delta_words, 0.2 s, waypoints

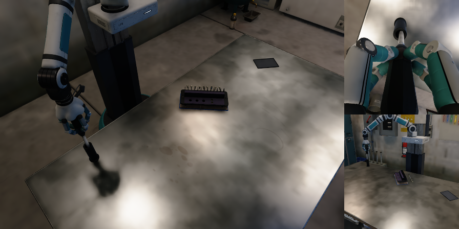R -383 723 555, 0 100 0, 35 0 -93, 27, tips 0 -21 144, 18 -6 143, 12 17 144, -13 19 145, -21 -8 145. Base. Camera 973, -1 76 65, 100 1 0

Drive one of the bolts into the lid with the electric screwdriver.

R left 1 up 26 near 1 tipaway 0 close 15t500525483i470514475m479472473r518466470l536511470
